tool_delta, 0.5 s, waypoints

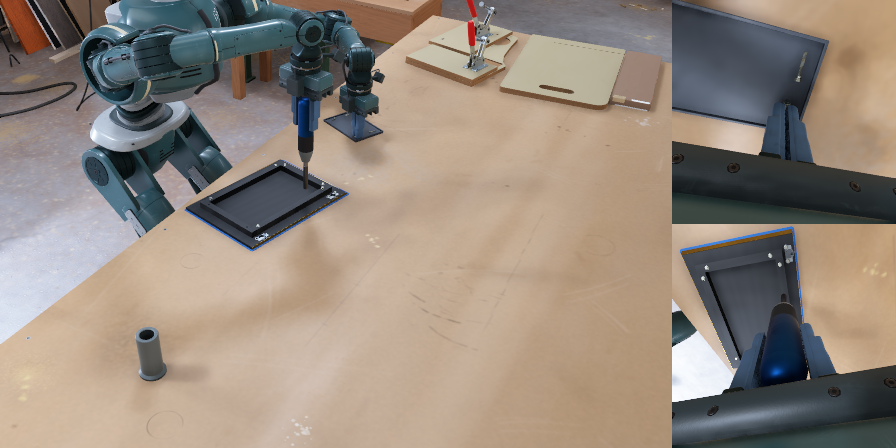R -51 769 1476, -1 100 -1, 78 0 -62, 35. L 77 976 1815, 1 100 0, 59 0 -80, 2. Base. Camera 991, 1 58 82, 100 -2 0

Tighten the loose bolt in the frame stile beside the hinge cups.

R555504514499500500465 L500500501500500500498 B500500500
